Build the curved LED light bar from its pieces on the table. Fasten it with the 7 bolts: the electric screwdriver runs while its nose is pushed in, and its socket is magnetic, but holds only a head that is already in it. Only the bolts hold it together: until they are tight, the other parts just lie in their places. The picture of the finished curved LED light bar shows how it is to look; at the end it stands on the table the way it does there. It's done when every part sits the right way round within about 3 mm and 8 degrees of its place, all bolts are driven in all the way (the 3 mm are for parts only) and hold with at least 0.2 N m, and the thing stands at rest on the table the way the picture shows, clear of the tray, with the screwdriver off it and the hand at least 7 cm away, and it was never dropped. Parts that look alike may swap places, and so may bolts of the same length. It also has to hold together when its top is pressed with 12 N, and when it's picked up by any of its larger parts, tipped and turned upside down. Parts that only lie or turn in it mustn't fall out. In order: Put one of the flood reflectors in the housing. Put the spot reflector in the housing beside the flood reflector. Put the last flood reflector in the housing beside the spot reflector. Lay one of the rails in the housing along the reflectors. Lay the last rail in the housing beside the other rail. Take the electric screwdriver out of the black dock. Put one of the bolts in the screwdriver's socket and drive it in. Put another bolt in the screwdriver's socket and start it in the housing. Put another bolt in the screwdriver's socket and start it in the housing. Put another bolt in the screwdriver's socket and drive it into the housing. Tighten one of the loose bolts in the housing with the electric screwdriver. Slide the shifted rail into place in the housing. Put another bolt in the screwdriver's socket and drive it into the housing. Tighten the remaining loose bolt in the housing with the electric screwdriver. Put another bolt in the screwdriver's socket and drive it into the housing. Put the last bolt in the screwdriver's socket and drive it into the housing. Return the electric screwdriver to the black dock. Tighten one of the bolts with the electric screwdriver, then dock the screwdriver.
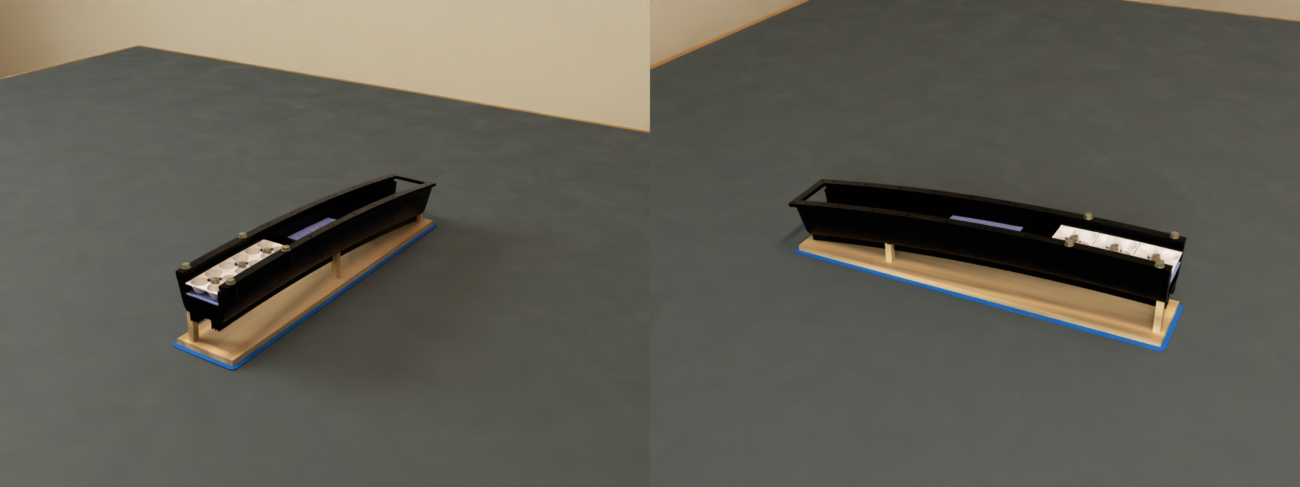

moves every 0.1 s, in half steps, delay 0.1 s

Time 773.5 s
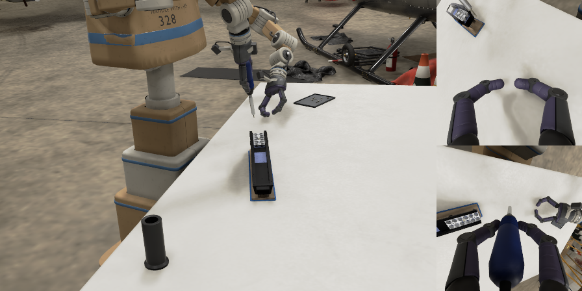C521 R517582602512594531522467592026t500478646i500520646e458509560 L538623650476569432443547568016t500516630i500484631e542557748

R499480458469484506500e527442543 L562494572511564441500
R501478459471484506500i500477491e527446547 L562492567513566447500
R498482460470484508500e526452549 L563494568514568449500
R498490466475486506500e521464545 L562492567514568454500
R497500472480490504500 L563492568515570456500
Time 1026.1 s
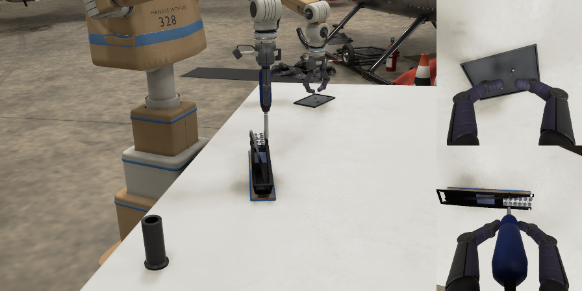C521 R526585571498600497504504600025t500479645i500520645e474501582 L587623709499600500582501557017t500517630i500484631e553528742

hold
R493512501
hold
hold
R493512501
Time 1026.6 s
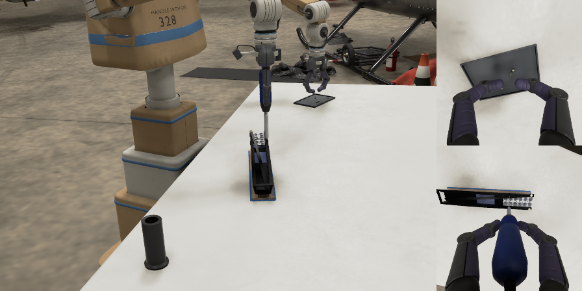C521 R526585571498600497504504600025t500479645i500520645e474502582 L587623709499600500582501557017t500517630i500484631e553528742

hold
R493512501
hold
R493512501
hold
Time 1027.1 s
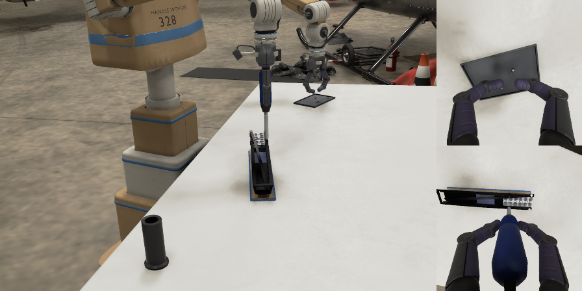C521 R526585571498600497504504600025t500479645i500520645e474502582 L587623709499600500582501557017t500517630i500484631e553528742

hold
R493514501
hold
R491512500
hold
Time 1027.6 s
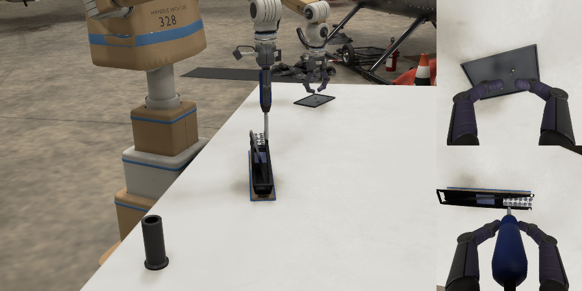C521 R526586571498600496504504600025t500479645i500520645e474502582 L587623709499600500582501557017t500517630i500484631e553528742

R493512501
hold
hold
hold
R493512501
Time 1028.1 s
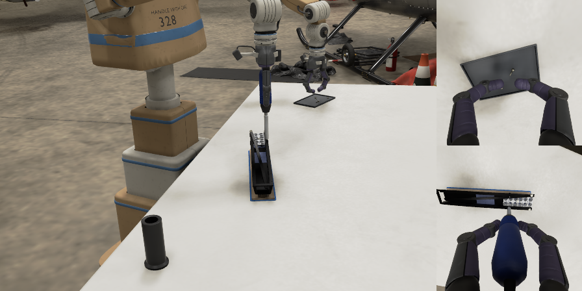C521 R526586571498600497504504600025t500479645i500520645e474502581 L587623709499600500582501557017t500517630i500484631e553528742

hold
hold
R493512501
hold
R493512501
